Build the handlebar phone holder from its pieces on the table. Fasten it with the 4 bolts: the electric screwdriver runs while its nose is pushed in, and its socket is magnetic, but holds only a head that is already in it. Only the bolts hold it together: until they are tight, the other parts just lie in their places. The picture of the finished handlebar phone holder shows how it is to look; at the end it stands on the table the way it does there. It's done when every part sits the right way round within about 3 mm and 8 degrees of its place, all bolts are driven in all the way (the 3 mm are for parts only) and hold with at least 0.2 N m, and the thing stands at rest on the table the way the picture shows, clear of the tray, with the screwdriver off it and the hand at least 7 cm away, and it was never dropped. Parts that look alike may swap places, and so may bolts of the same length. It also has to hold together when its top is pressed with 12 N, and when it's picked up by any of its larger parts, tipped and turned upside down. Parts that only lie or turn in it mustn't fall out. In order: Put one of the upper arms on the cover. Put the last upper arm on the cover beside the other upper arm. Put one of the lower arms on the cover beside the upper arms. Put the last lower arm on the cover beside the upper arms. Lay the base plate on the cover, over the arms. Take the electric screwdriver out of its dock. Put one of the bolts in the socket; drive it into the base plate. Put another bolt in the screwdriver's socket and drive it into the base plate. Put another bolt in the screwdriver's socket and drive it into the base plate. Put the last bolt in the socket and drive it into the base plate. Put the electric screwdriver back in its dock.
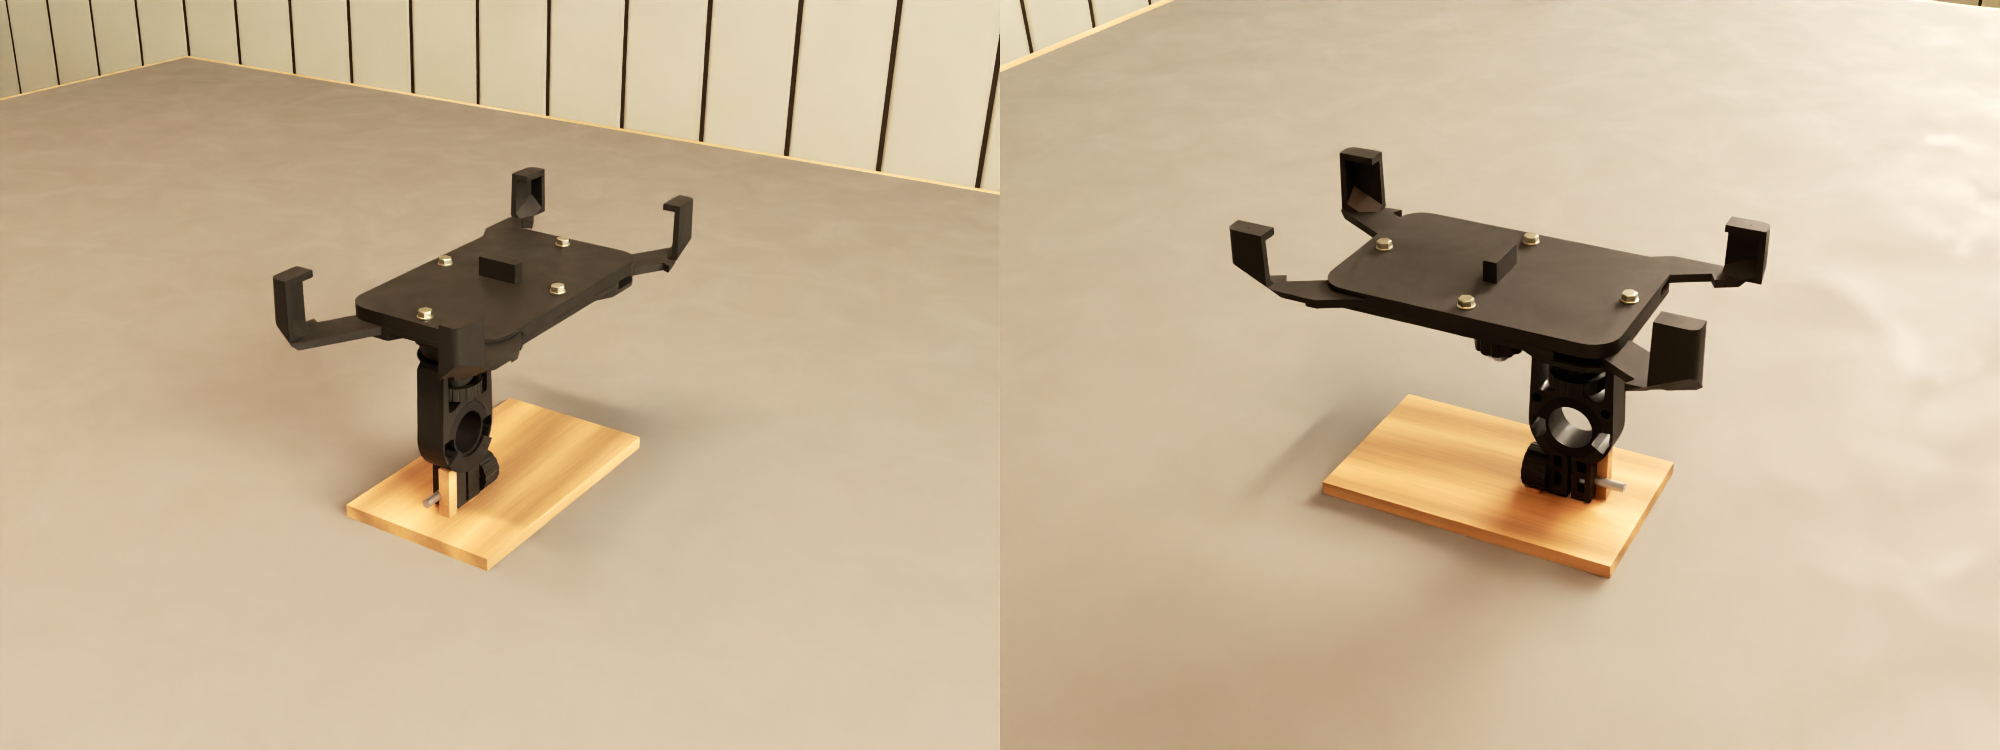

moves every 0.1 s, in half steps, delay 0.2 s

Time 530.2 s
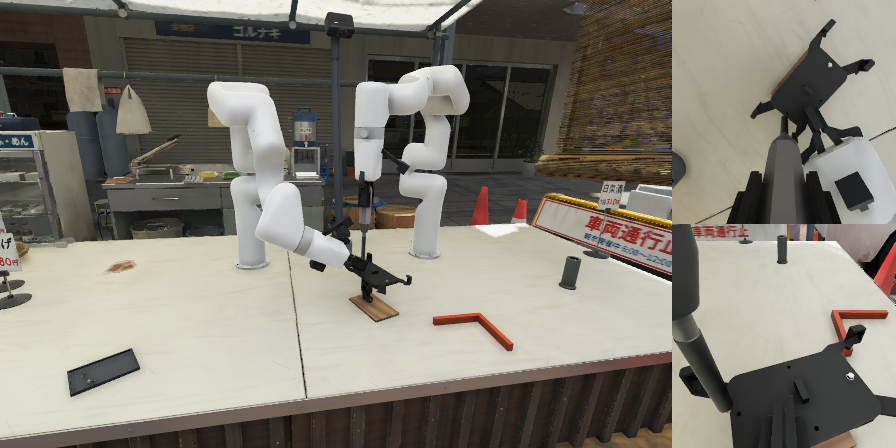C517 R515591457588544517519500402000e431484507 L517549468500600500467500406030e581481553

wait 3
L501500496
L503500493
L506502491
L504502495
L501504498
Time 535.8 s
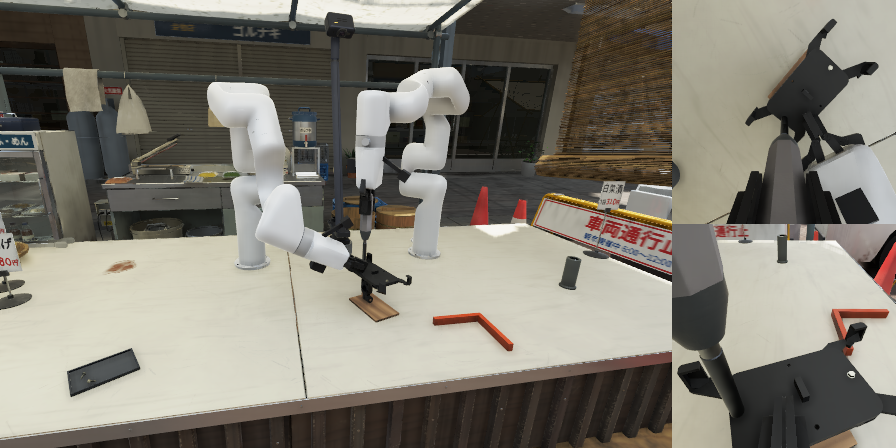C517 R515592457588544517519500402000e431484506 L518554467499600500467500406030e581481552

hold
R499508502
hold
hold
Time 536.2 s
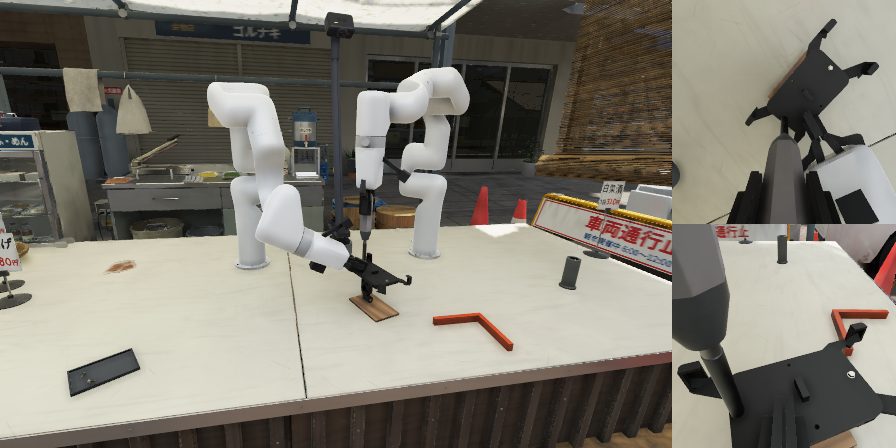C517 R515592457588543517519500402000e431484506 L518554466499600500467500406030e581481552

hold
L502512501
hold
hold
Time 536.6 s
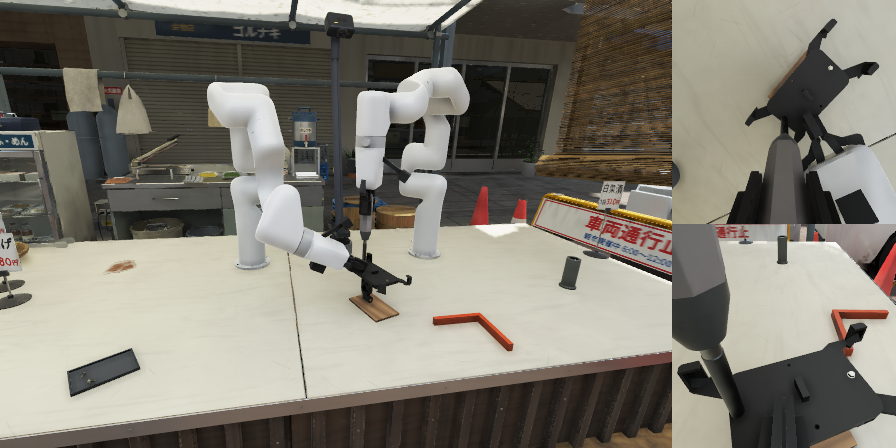C517 R515592457589543517519500402000e431484506 L518555466499600500467500406030e581481552

hold
hold
L502512501
hold
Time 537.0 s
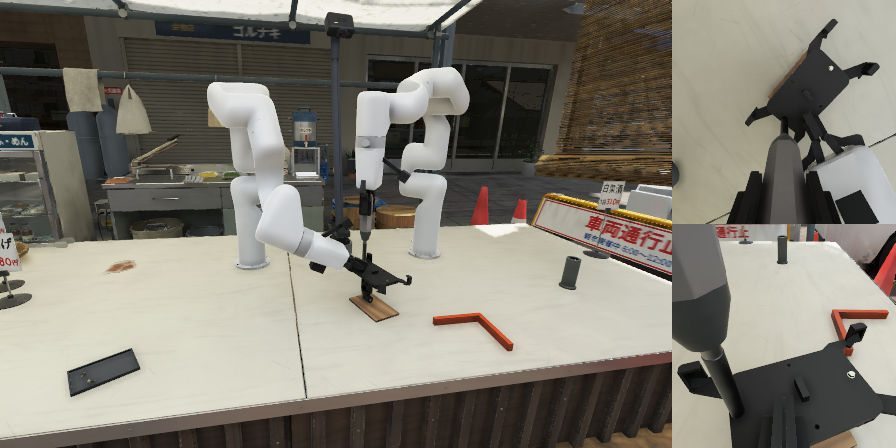C517 R515592457589543517519500402000e431484506 L517555466500600500467500406030e581481552

hold
L503512503
hold
hold
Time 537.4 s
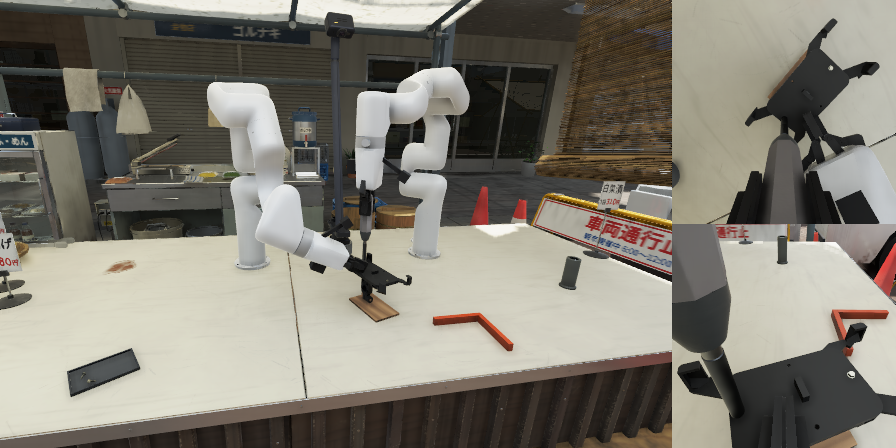C517 R515592457589543517519500402000e431484506 L518555466499600500467500406030e581481552

L502512501
hold
hold
hold
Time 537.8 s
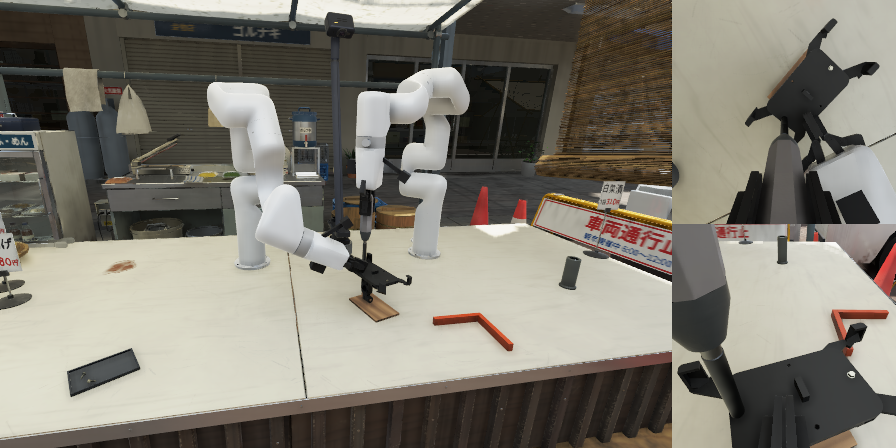C517 R515592457589543517519500402000e431484506 L518555466499600500467500406030e581481552

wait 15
L502510501
L502506501
R499510504 L500502500
L500500500
L501496498
L501494498
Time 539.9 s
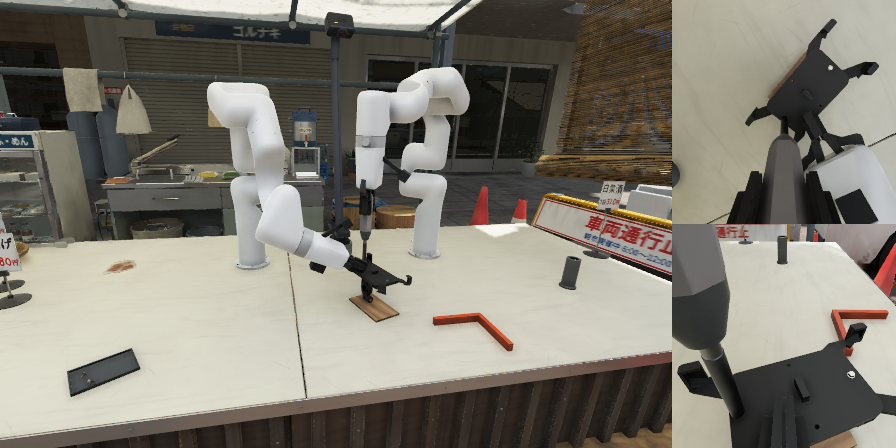C517 R515592457589543517519499402000e431484506 L517554466500600500467500406030e580481552

L500490500
L500484500
R499508502501500503514 L500476500
R499506502501500503503 L498474499
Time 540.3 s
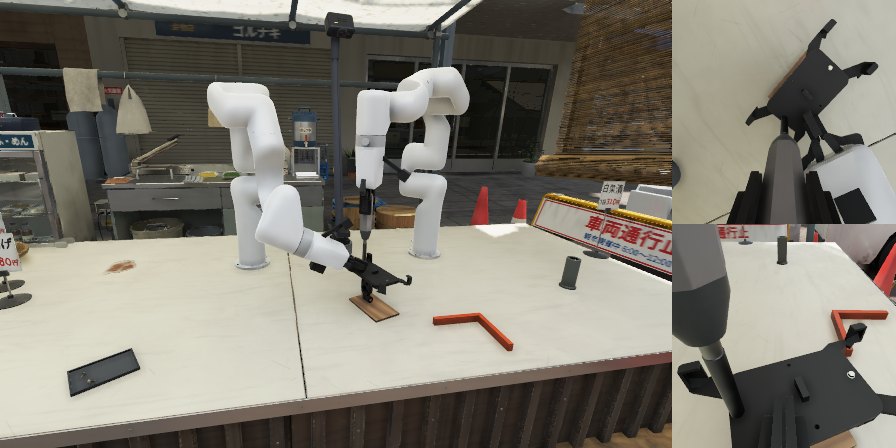C517 R515592457589543517519499402000e431484506 L518554466499600500467500406030e581481552

R500502500 L500472500
R501496503 L500468500
R499490504 L500468500
R496486500 L498474499
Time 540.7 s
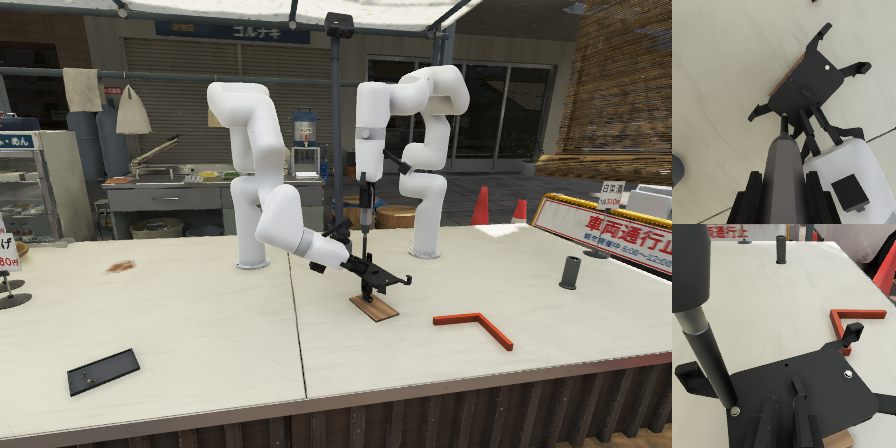C517 R515592456588544517519500402008e431484506 L517548466500600500467500406030e581481552

R486486497 L500484500
R474482496
R462474492500502500500
R453470488506504502500
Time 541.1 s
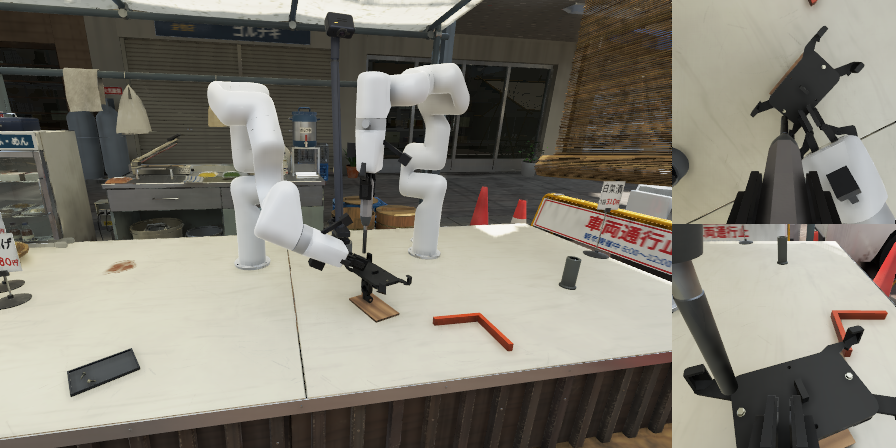C517 R513589456588544517519500402008e429483511 L517544466500600500467500406030e581481552

R446470483513506505500
R442478479522512511500
R439488474531518514500
R442498468540524518500
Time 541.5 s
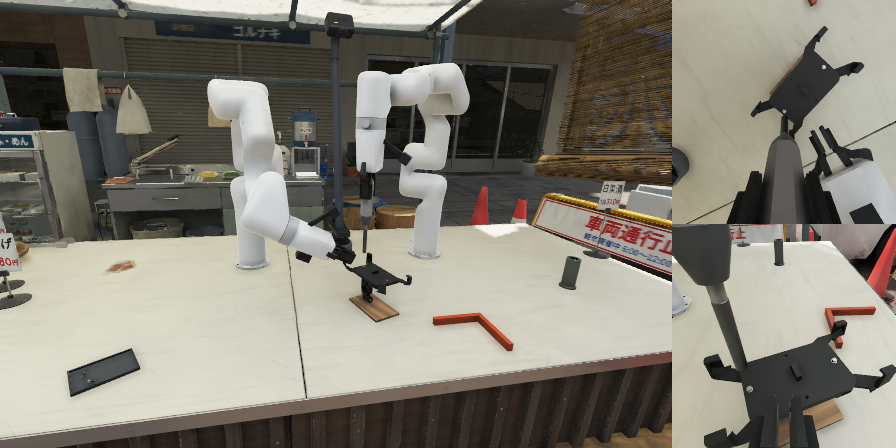C517 R502583453588546516514507401008e427481518 L517544466500600500467500406030e581481552

R439504463548528521500
R439510463551532524500
R439514465552536525500
R437512462552538527500
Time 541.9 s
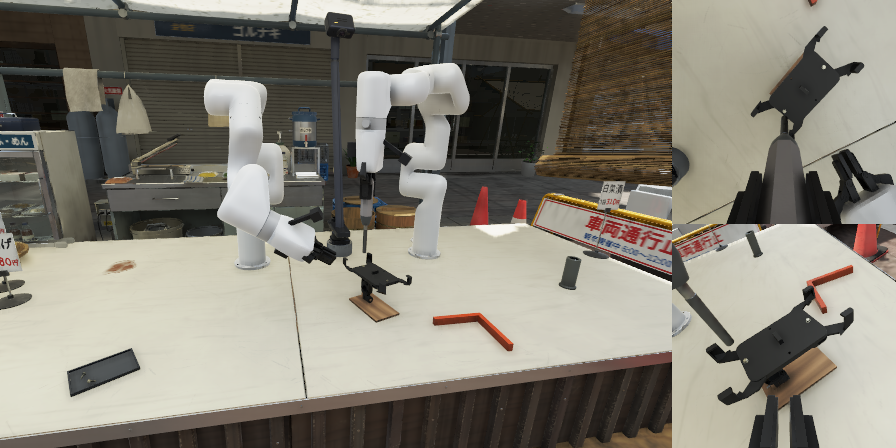C517 R490583447584553515493537407008e425481517 L517544466500600500467500406030e581481552

R439512463550538526500
R440510461548540525500
R440512466548542525500
R439512465546544525500
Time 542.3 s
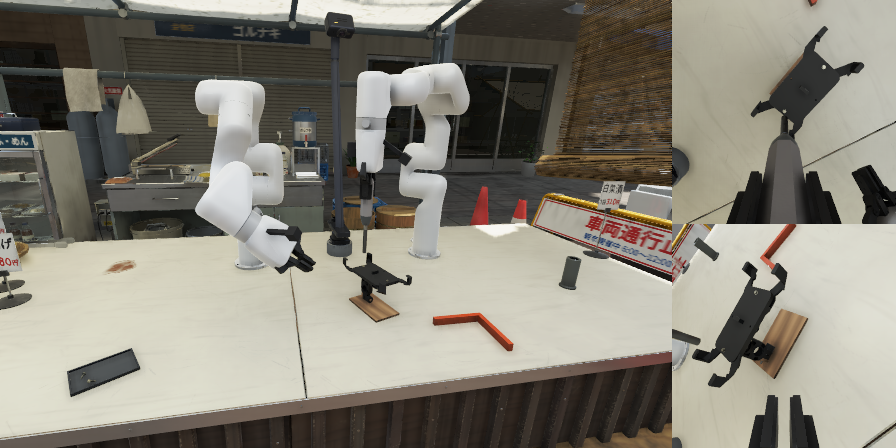C517 R476586439577563514460563434008e424482514 L517544466500600500467500406030e581481552

R439510465544544524500
R439512465544546524500
R437512464542548523500
R439512465540548524500
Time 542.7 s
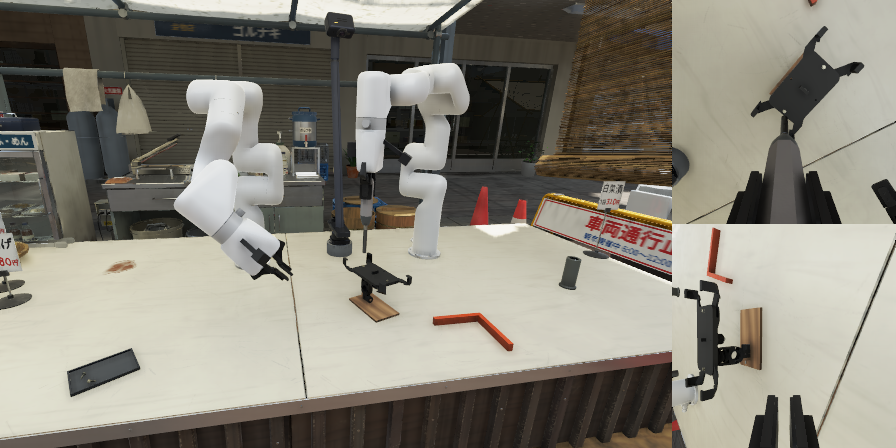C517 R463588432569571513433570474008e422483510 L517544466500600500467500406030e581481552

R436512462540550524500
R439510463538552524500
R437512462538554524500
R440510461534554524500
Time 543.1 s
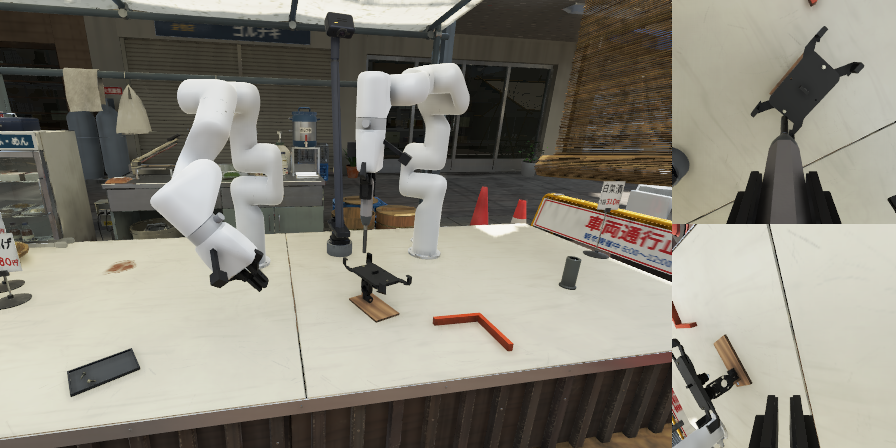C517 R450591424561579512421558521008e421484505 L517544466500600500467500406030e581481552

R437512462534556524500
R440510466532554523500
R437512464532558523500
R439512465528558522500
